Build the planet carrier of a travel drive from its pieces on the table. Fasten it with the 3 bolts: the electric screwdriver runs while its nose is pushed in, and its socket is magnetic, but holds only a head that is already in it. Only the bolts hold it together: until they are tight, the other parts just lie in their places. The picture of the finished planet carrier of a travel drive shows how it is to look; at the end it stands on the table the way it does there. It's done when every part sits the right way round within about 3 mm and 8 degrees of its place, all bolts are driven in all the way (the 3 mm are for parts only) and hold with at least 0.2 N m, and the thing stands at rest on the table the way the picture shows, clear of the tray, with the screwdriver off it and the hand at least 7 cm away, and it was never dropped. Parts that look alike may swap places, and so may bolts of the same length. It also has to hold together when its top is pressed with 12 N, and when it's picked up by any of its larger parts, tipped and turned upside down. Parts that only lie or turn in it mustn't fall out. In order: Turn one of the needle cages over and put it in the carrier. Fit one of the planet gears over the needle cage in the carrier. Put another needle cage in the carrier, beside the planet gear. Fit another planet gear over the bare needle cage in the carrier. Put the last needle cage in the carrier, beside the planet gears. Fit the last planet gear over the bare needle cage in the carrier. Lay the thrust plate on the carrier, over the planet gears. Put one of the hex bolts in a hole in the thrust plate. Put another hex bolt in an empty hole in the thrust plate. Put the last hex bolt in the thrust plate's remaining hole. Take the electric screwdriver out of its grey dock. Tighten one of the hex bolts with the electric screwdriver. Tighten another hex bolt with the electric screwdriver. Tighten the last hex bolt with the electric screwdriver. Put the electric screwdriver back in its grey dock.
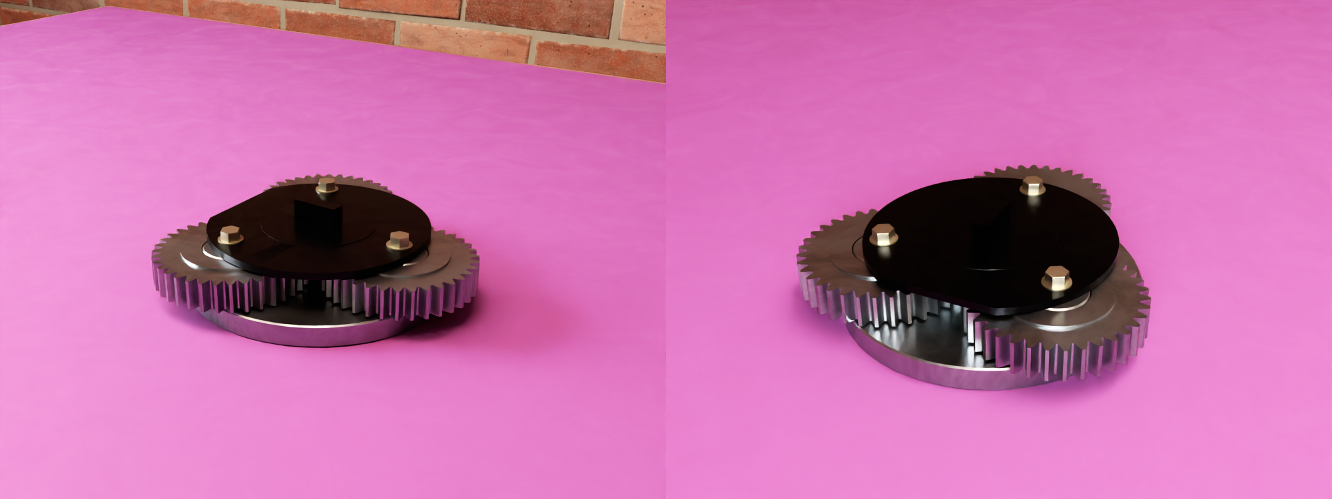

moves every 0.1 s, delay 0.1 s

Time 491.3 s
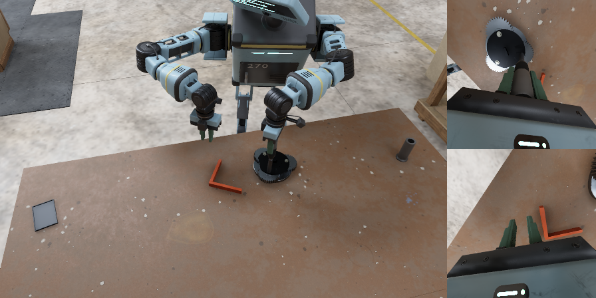C547 R483742497500600500593500464022e427680549 L543727469500600499457499410031e604670517

L499507500
hold
hold
L500507500
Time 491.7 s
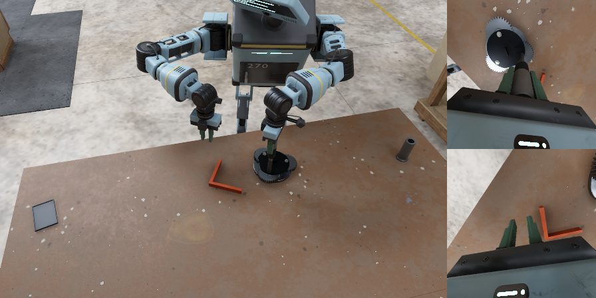C547 R483742497500600500593500464022e427680549 L543727469500600499457499410031e604670517

hold
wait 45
L500503500
L500495500
L502487500
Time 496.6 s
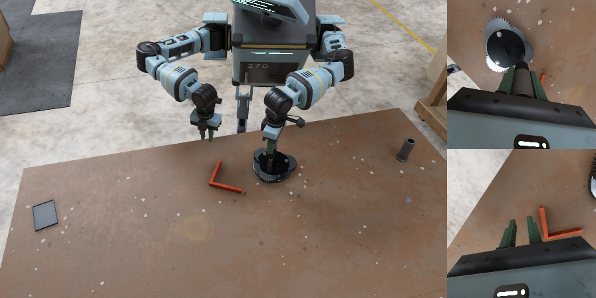C547 R483742497500600501593500464022e427680549 L543727469500600499457499410031e604670517

L504480500
L514476502
L528484506e529484502
L541490506
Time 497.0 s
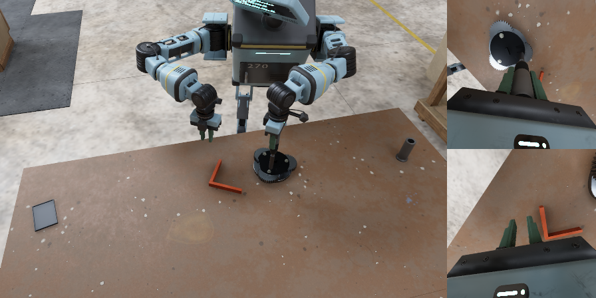C547 R483742497500600500593500464022e427680549 L547719469500600499457499410031e611665517

L548493508
L551493508
L550493508
L550493508
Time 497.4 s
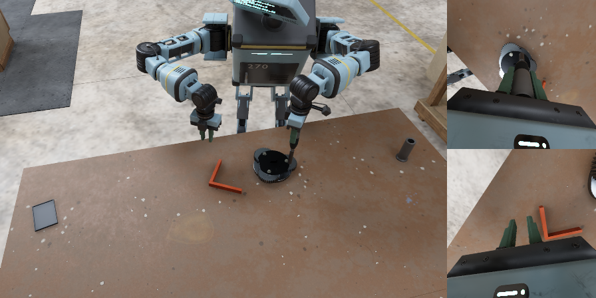C547 R483742497500600501593500464022e427681549 L568716472500600499457499410031e633662520

L550493509e543495514
L549494509
L547495510
L548495510
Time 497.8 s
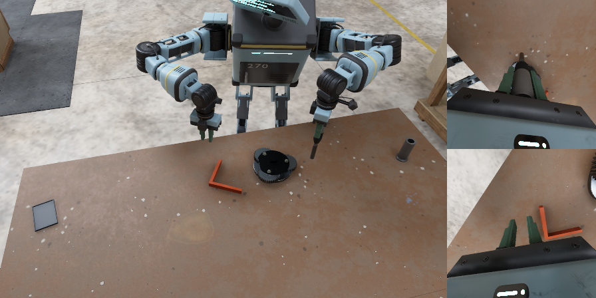C547 R483742497500600500593500464022e427680550 L590714476500600499457499410031e651661527

L548494510e536500522
L550494510
L550493511
L550494510
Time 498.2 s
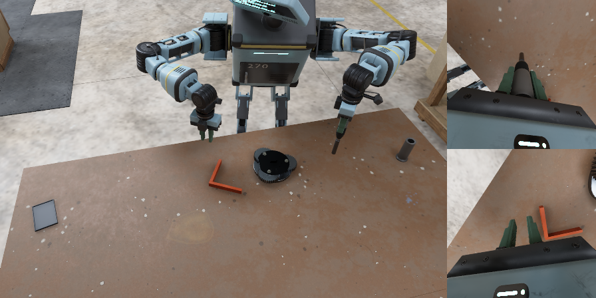C547 R483742497500600501593500464022e427680549 L614711481500600499457499410031e667662537

L550495509e529505525
L549496509
L548495507
L548495507
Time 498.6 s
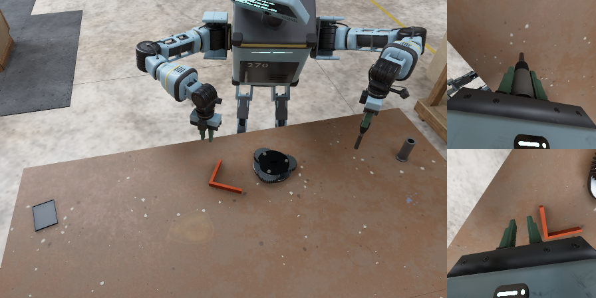C547 R483742497500600501593500464022e427680549 L633710484500600499457499410031e679666548

L548494508
L549493510e517506524
L549492511
L549492509
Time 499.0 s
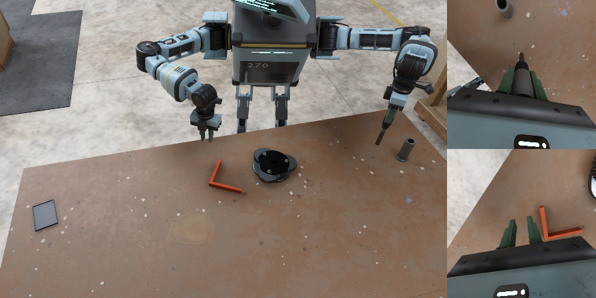C547 R483742497500600501593500464022e427680549 L655707488500600499457499410031e687669558

L549493507
L547493507
L545493507
L537497506
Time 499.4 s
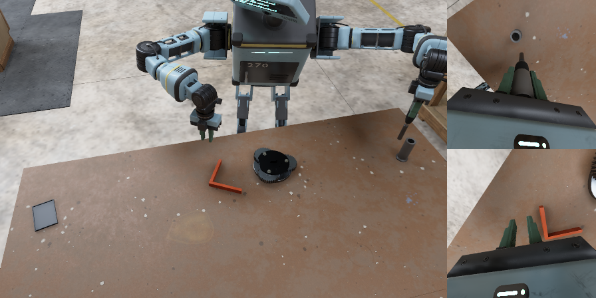C547 R483742497500600501593500464022e427680549 L676704492500600499457499410031e691672565

L524503504
L512504501
L503502500
L500500500
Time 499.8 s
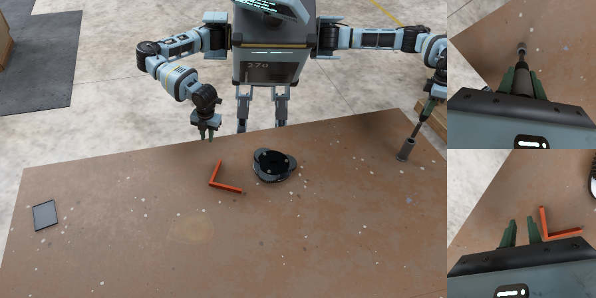C547 R483742497500600501593500464022e427680549 L686705493500600499457500410031e692674566

hold
hold
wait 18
L500500500
L500504500
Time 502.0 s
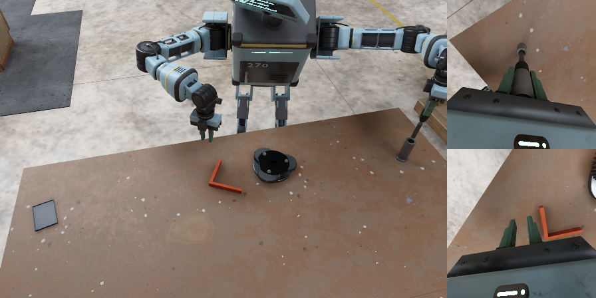C547 R483742497500600501593500464022e427680549 L686706493500600499457500410031e692674566

L500509499
L500511499
L499511500
L499511500e501500503
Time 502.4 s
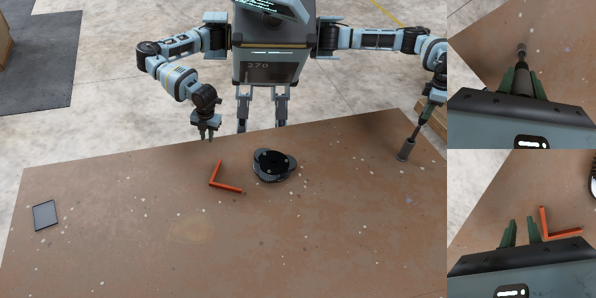C547 R483742497500600501593500464022e427680549 L685711493500600499457500410031e692675567

L499513500
L499517500
L500523501
L500527502
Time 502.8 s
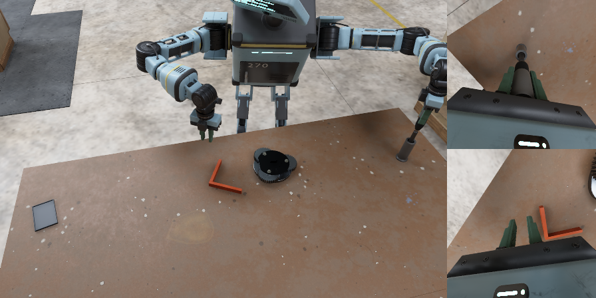C547 R483742497500600501593500464022e427680549 L685718493501600499457500410031e693677568

L499528501
L500526500
L501522499
L500517499
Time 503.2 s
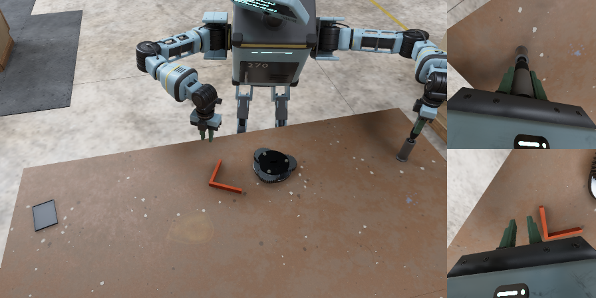C547 R483742497500600501593500464022e427680549 L685730493501600499457500410031e694681569

L500512500
L500508500
L500506500
L500503500
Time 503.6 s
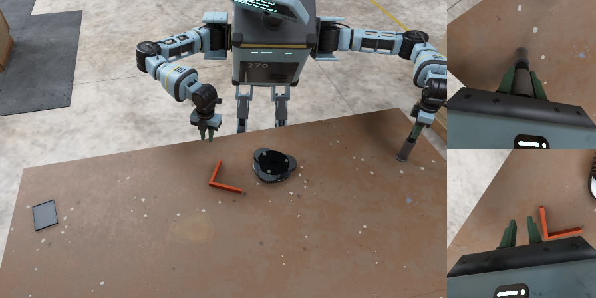C547 R483742497500600500593500464022e427680549 L686734493501600499457500410031e694682569

hold
hold
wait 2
L500503500500500500519
hold
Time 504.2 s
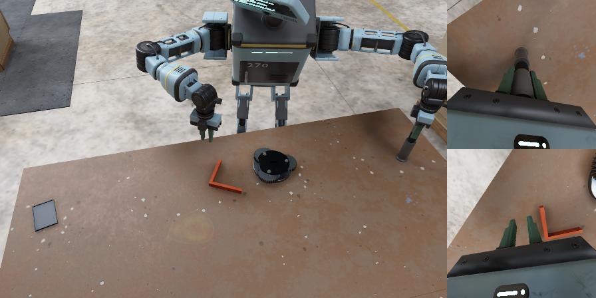C547 R483742497500600501593500464022e427680549 L685734493501600499457500410039e694682569

L500501500
hold
L500498500
L500492500
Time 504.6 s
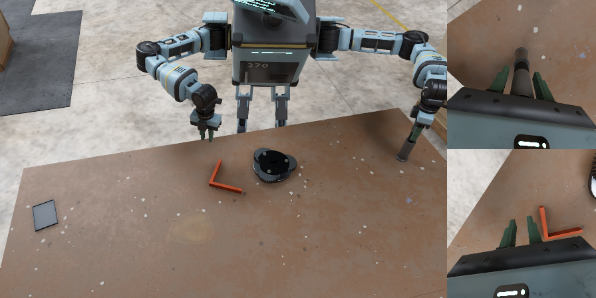C547 R483742497500600501593500464022e427680549 L685735493501600499457500410050e694682569

L500484500
L499473500
L499464500
L500460500e497486496
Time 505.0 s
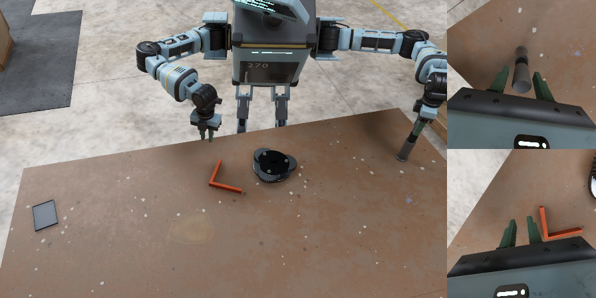C547 R483742497500600501593500464022e427680549 L685723493501600499457499410050e694679569

L501462500
L500471500
L499482500
L500490500
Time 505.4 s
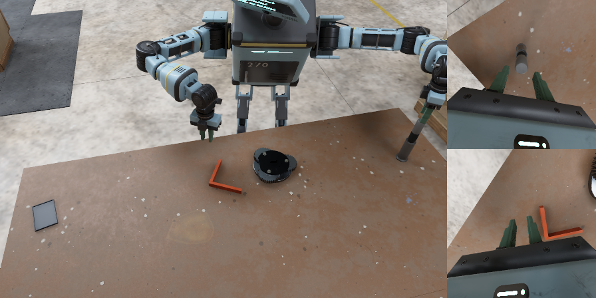C547 R483742497500600501593500464022e427679549 L685711493501600499457500410050e693675567

hold
L500500500
hold
hold
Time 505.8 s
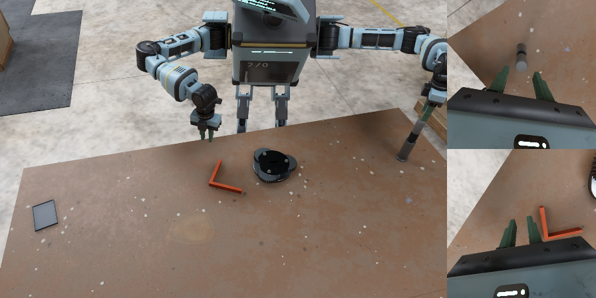C547 R483742497500600501593500464022e427679549 L685710493501600499457500410050e692675567

hold
hold
hold
hold
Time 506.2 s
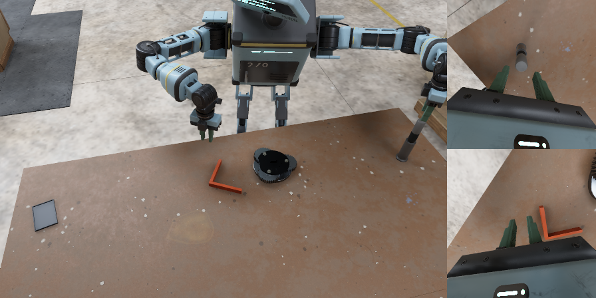C547 R483742497500600501593500464022e427679549 L685710493501600499457500410050e692675567

hold
hold
hold
hold
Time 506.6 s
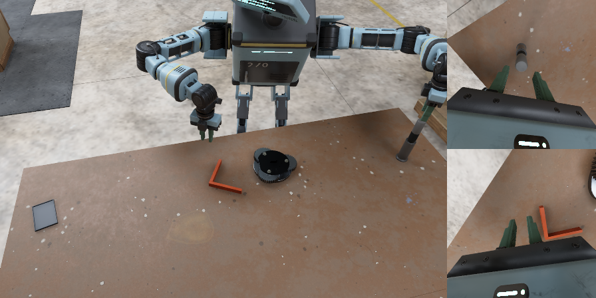C547 R483742497500600501593500464022e427679549 L685710493501600499457500410050e692675567

done
